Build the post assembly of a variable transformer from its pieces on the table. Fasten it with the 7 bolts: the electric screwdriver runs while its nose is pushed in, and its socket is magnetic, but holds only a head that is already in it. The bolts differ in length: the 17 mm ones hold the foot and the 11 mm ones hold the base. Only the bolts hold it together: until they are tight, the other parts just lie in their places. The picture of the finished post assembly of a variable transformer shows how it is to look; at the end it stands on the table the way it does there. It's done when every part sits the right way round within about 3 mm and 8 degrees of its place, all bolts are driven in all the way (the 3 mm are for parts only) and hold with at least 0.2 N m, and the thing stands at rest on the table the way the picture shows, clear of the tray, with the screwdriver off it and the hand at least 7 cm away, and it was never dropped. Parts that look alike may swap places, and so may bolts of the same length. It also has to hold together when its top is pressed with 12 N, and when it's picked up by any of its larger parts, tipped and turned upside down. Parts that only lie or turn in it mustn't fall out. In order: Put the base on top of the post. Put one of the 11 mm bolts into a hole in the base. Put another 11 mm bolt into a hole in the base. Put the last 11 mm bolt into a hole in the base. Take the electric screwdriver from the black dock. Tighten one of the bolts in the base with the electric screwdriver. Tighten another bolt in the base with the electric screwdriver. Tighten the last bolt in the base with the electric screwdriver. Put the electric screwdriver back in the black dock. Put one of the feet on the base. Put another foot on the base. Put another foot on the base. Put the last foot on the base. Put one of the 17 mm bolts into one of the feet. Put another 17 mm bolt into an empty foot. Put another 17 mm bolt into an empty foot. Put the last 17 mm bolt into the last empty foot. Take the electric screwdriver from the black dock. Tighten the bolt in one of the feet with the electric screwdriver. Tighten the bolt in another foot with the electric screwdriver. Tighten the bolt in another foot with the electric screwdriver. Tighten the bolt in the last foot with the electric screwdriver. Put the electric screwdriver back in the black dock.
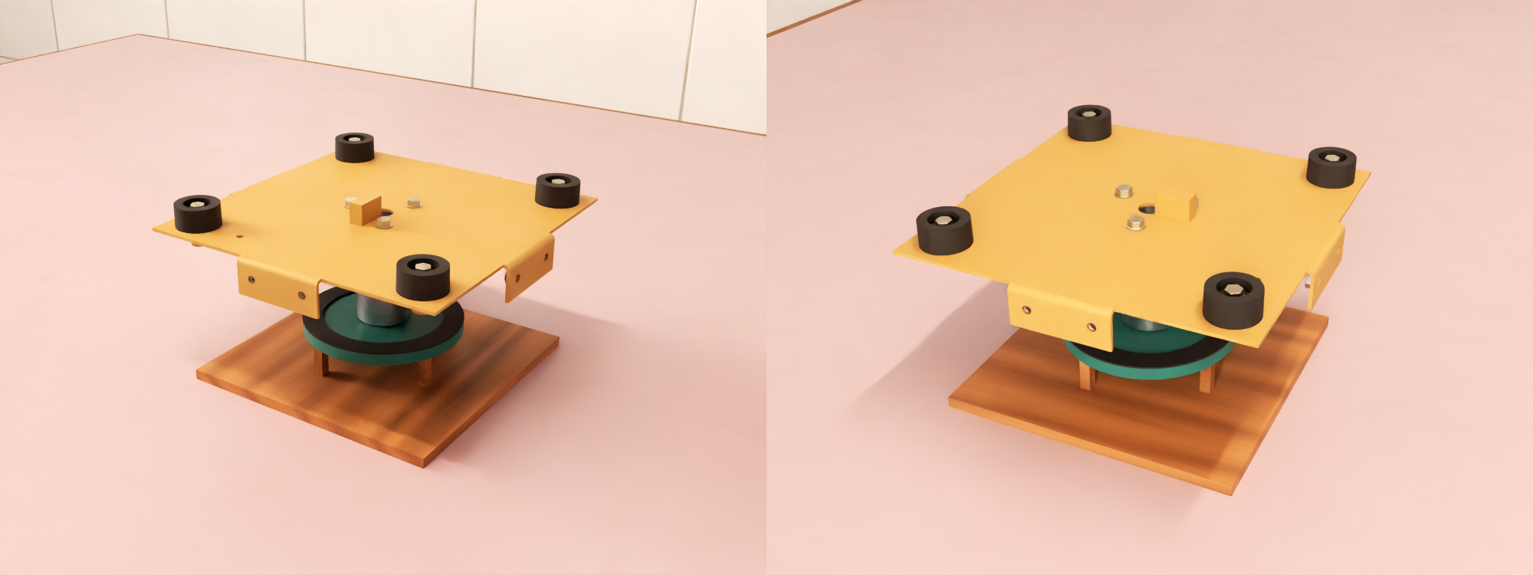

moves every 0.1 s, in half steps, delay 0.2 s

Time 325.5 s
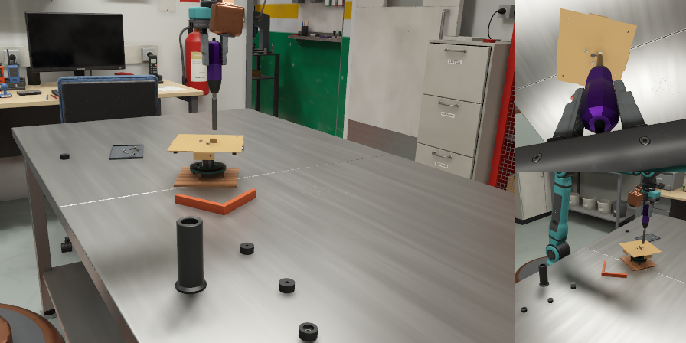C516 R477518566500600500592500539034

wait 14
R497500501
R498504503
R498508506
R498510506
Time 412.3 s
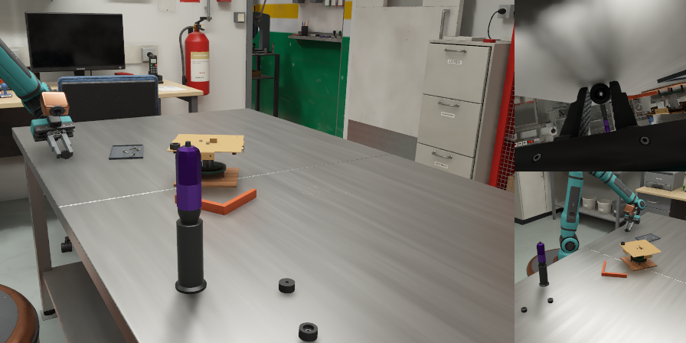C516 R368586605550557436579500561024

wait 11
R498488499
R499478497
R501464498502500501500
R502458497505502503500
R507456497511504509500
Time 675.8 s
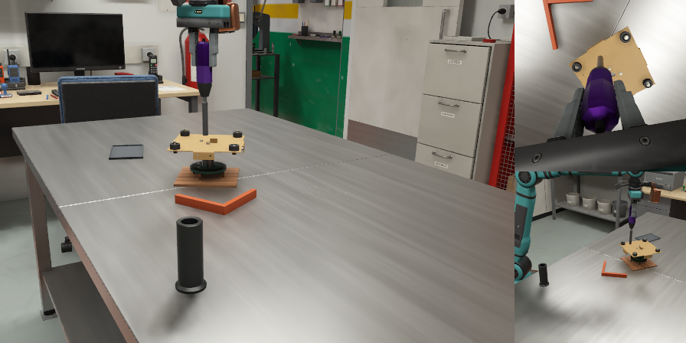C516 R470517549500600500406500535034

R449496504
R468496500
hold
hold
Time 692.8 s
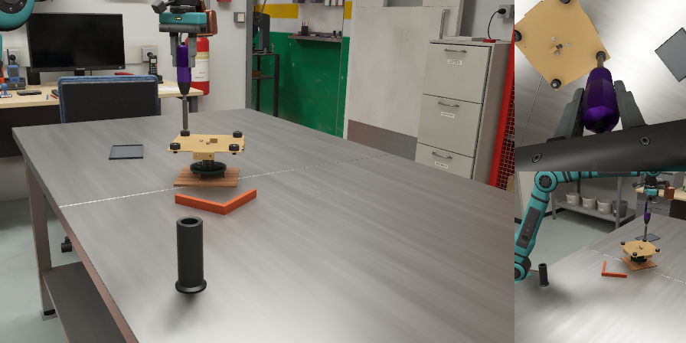C516 R456521583500600500407500536034

R495496497
hold
hold
hold
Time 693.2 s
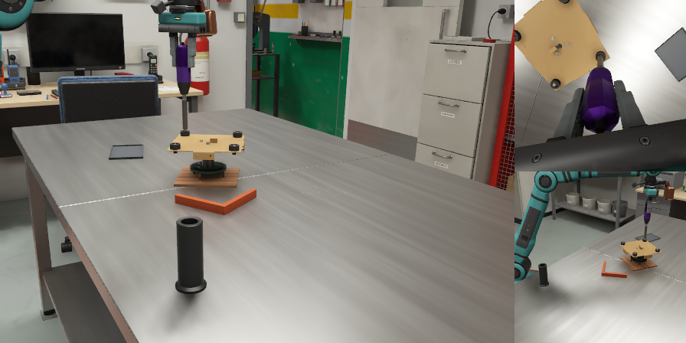C516 R456521583500600500407500536034

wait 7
R498496496
R498498496
R498502496
R499504497
R499506497
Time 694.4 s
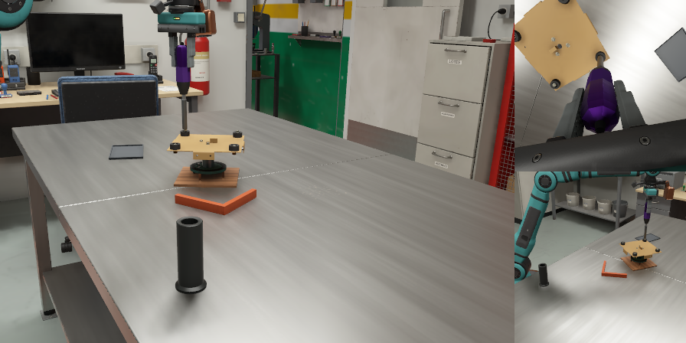C516 R456521583500600500407500536034

hold
R499506497
hold
hold
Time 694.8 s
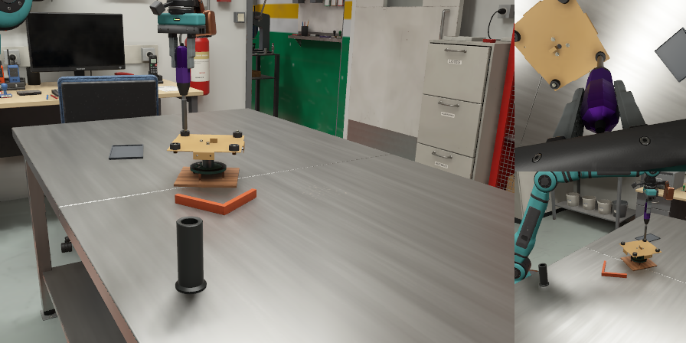C516 R456521583500600501407500536034

R498504499
R499504497
R499504497
R499504497
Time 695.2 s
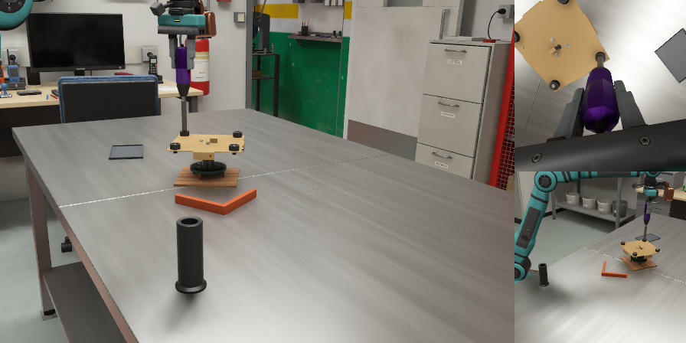C516 R456522582500600500407500536034

R499504497
R499506497
hold
hold
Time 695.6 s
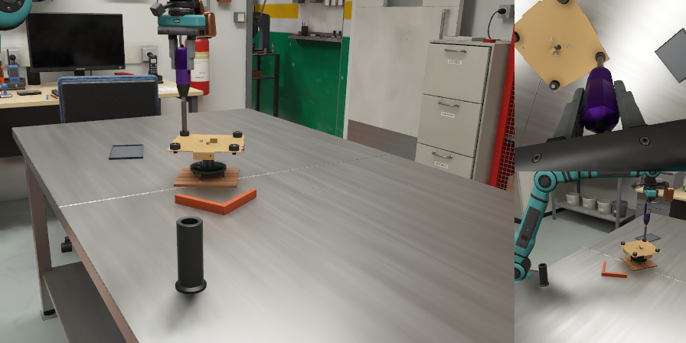C516 R456522582500600500407500535034

hold
R499506497
hold
hold
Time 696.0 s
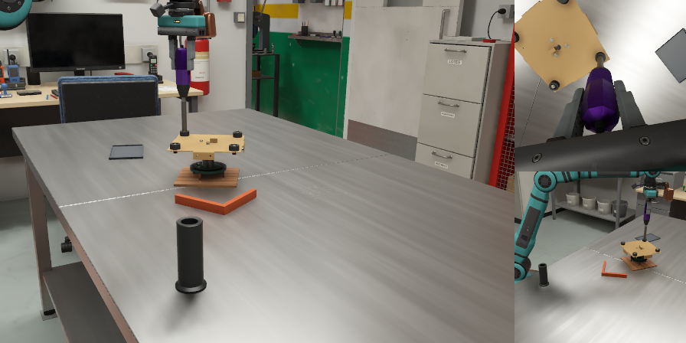C516 R456523582500600500407500535034

hold
R499506497
hold
hold
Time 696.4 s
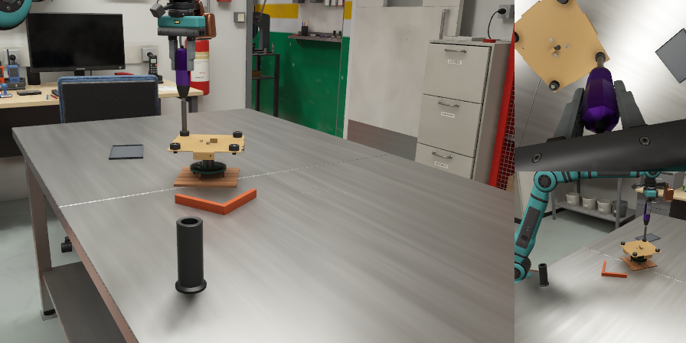C516 R456523582500600500407500535034

R499506497
hold
hold
R499506497
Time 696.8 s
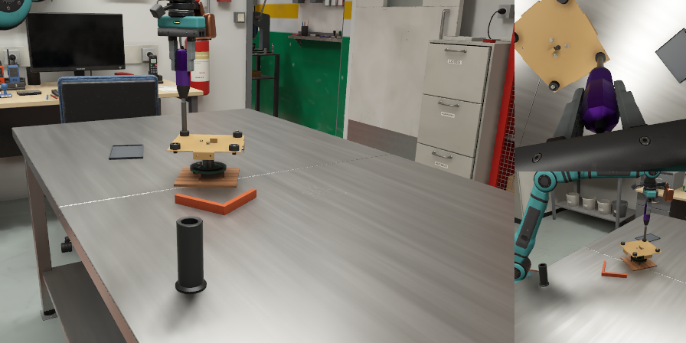C516 R456523582500600500407500535034

hold
R499506497
hold
R499506497
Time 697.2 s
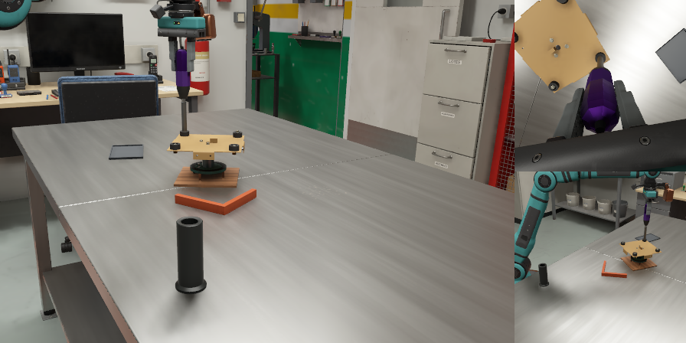C516 R456523582500600500406500535034

hold
R499506497
R499506497
hold
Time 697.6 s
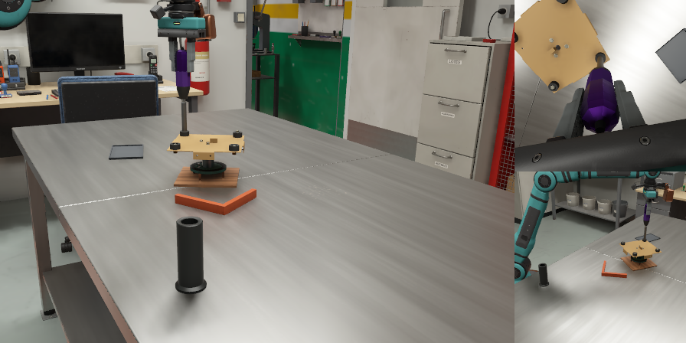C516 R456524582500600500406500535034

R499506497
hold
R499506497
hold
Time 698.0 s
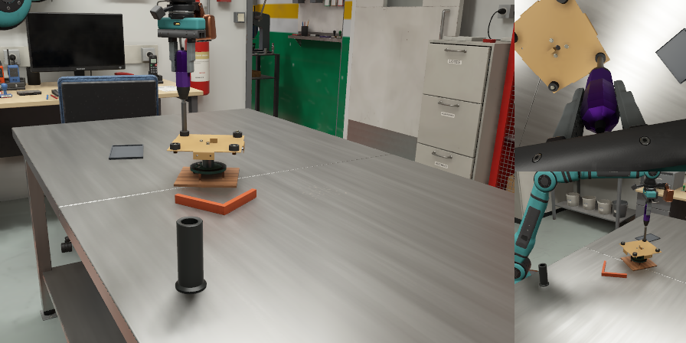C516 R456524582500600500406500535034

R499506497
hold
R499506497
hold
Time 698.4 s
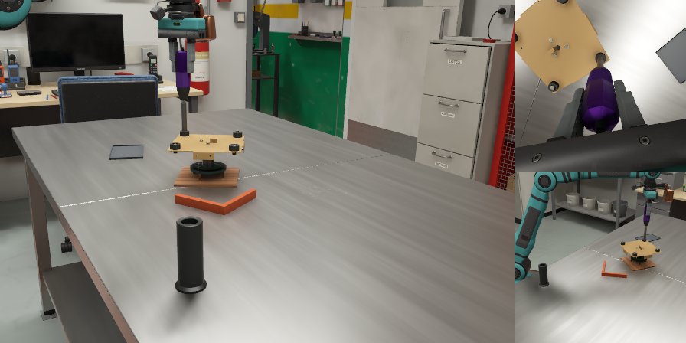C516 R456524582500600500406500535034

hold
hold
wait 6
R499500497
R499494497
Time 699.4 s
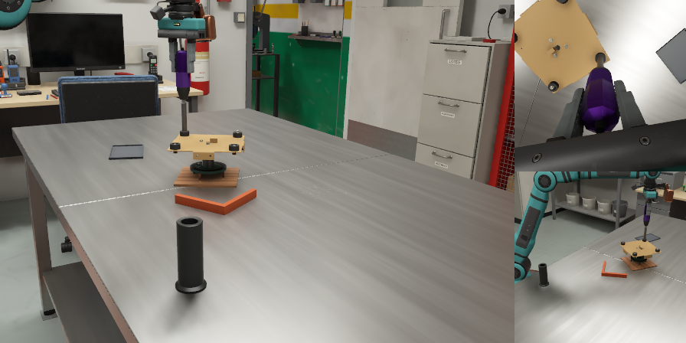C516 R456524582500600500406500535034

R499486497
R501480496
R501468496
R504454498
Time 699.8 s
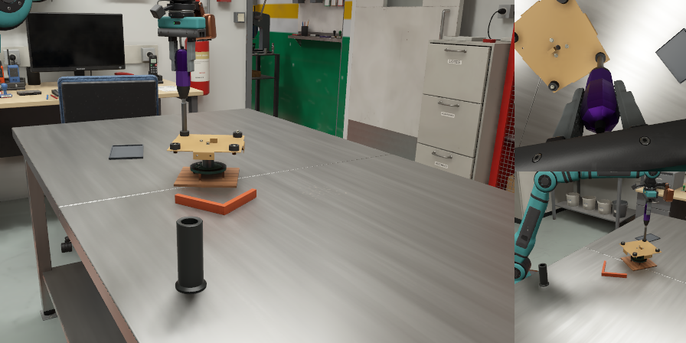C516 R456523583500600500406500535034

R526450498
R555460501
R590476505
R618488507
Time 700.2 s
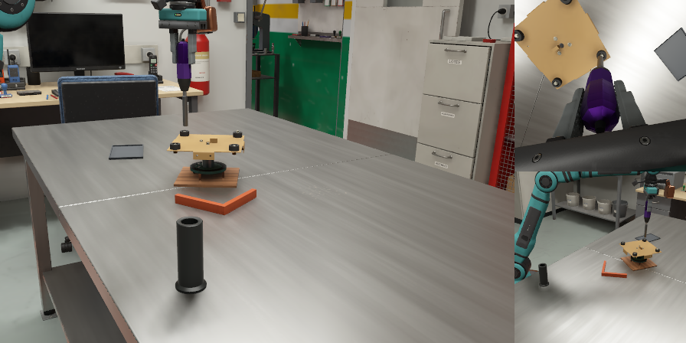C516 R457518583500600500407500535034

R628496507
R628500507
R613500504
R596500504
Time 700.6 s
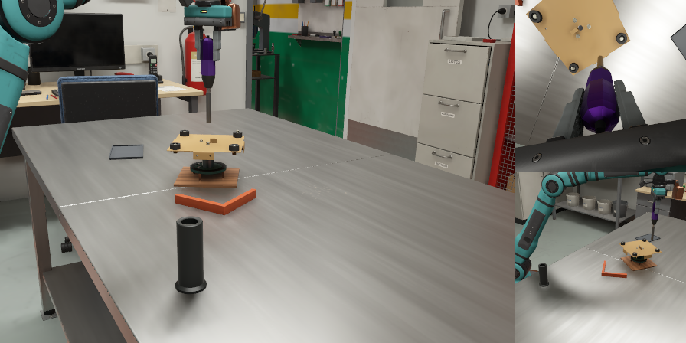C516 R474517584500600500407500536034

R574498501
R555496501
R534496499
hold
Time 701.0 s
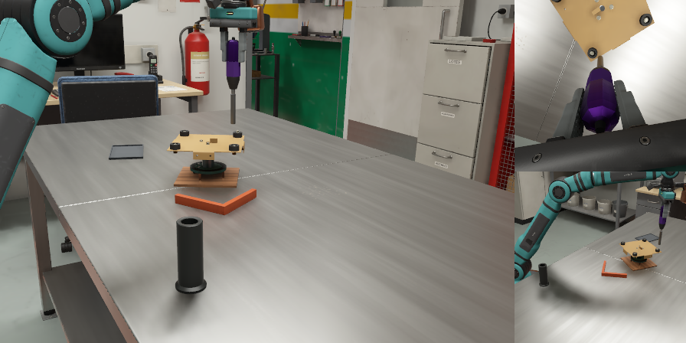C516 R489517585500600500407500536034

hold
hold
hold
hold
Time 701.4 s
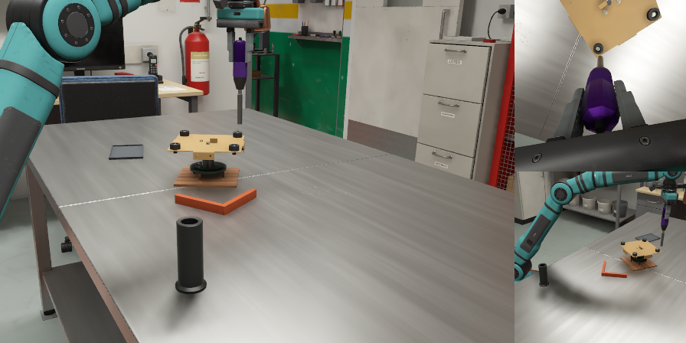C516 R492517585500600500407500536034

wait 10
R499496494
R497496491
R495498487
R494498484
R495500482
R495500482
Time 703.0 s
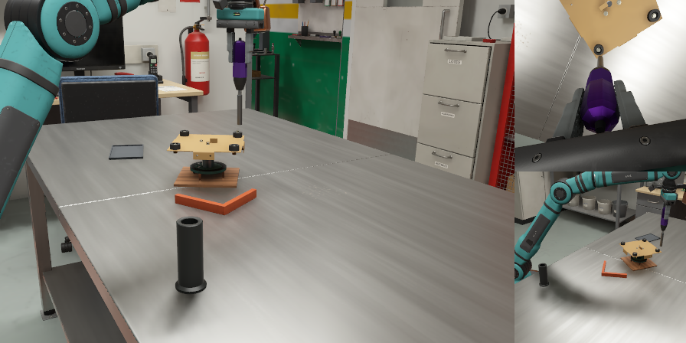C516 R492518584500600500407500536034

R495500482
R493500481
R495502482
R497504486
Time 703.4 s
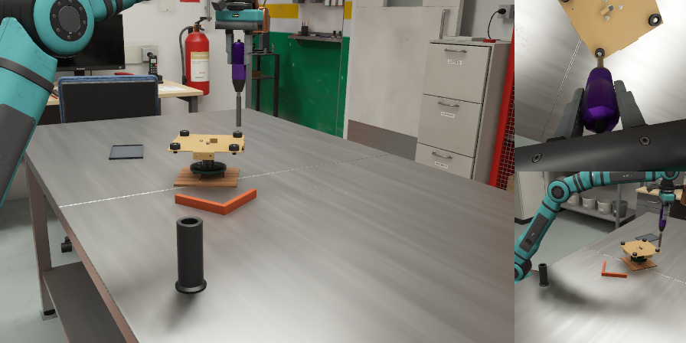C516 R491519582500600500407500536034

R499506490
R499504494
hold
hold
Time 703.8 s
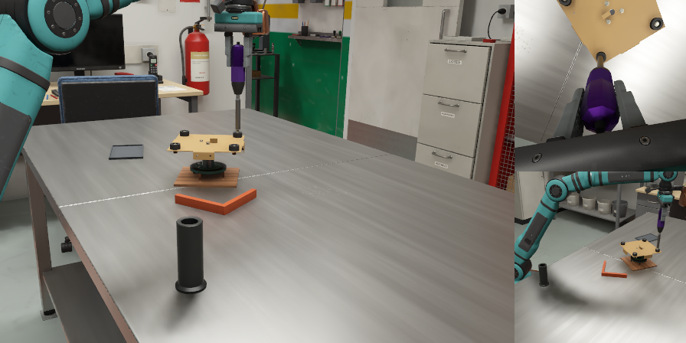C516 R491520580500600500407500536034

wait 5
R499496497
R498498496
R498500496
R498500496
R499500497
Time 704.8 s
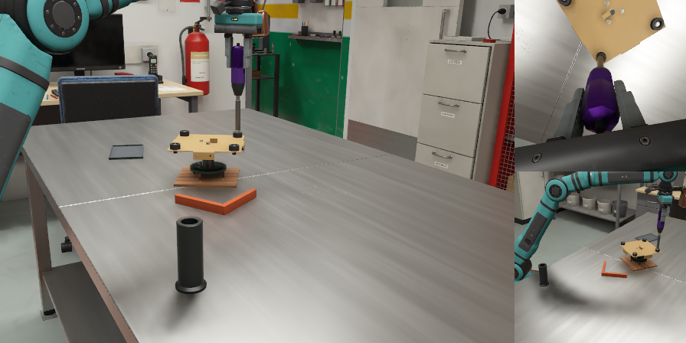C516 R491521580500600500407500536034

hold
hold
R498498499
R498496499
